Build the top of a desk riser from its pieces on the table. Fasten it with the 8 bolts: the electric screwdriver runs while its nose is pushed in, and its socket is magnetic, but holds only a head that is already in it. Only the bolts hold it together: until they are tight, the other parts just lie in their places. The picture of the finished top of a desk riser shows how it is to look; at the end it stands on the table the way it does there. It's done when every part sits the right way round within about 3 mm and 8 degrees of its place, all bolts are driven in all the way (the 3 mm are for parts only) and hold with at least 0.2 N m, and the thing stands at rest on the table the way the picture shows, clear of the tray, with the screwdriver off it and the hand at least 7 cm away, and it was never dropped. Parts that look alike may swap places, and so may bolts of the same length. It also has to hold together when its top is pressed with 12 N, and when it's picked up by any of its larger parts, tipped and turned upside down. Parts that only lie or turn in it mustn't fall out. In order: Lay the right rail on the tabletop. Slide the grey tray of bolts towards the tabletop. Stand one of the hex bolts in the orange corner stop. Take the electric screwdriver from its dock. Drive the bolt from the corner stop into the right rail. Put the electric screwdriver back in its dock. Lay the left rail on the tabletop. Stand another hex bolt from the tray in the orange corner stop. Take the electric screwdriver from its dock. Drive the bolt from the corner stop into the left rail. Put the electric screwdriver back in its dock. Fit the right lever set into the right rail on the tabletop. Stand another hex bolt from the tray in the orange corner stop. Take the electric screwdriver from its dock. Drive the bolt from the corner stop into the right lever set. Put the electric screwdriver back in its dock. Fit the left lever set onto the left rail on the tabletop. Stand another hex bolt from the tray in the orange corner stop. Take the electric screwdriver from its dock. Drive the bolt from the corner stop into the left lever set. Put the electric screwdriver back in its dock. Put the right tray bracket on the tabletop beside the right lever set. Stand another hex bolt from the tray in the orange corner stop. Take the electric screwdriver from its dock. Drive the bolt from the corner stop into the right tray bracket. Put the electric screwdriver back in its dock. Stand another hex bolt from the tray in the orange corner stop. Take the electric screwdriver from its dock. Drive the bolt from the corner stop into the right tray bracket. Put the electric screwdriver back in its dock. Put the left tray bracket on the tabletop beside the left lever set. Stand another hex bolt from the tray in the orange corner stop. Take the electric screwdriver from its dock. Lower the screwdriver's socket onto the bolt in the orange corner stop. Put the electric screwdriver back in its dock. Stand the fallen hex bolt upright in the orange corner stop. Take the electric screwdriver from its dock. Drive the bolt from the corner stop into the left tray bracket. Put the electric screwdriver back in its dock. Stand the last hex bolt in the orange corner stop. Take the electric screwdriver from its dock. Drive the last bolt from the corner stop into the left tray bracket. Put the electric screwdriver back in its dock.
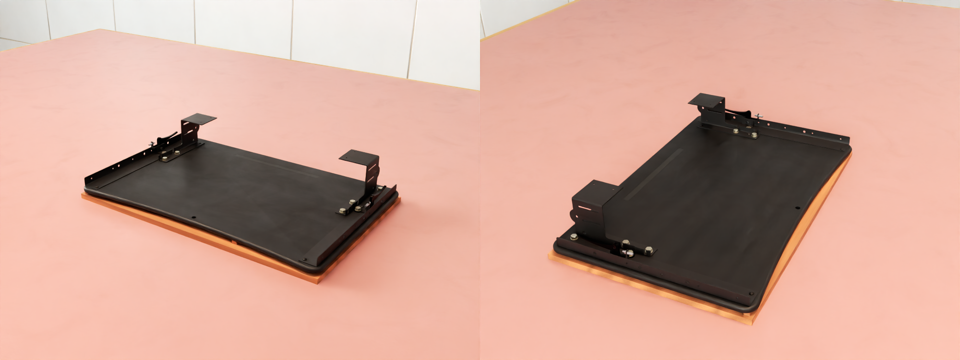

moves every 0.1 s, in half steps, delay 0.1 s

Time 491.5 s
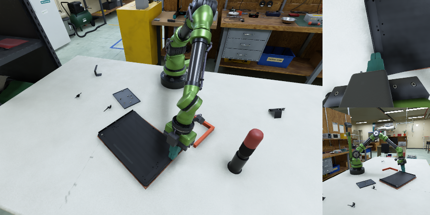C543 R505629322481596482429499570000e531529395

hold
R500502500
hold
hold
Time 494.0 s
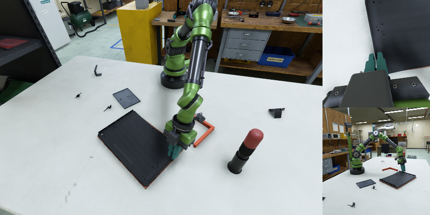C543 R505627322481596481428499570008e531529396

R500492500
R500496500
hold
hold
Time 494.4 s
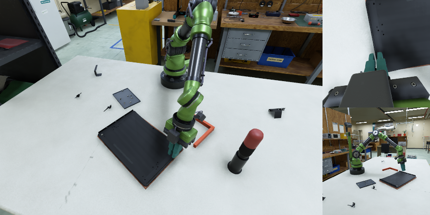C543 R505625322481596481428499570008e531528397

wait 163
R497492505500504500500
R488478516499508497500
R473472533500520496500
R452476555501534494500
R443484571500542493503
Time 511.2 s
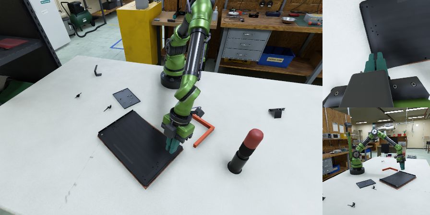C543 R502621326481597483434500575008e530525400

R436486578500546493500
R435488580500546493505
R436490583501546491500
R440492583501546491500
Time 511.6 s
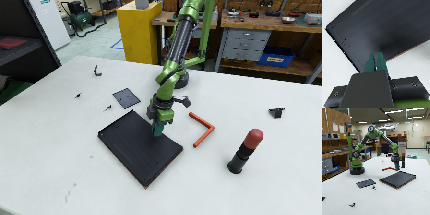C543 R489618342482598489463504593013e526518407

R440496583500548493500
R442498584500548493504
R443500590501546494500
R445502591501546494500
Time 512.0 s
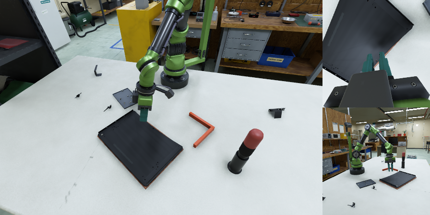C543 R475617361485599494499506600017e521513414

R447502587500548493500e483492516
R449502584500548493503
R450504586499548495500
R451508588499548495500
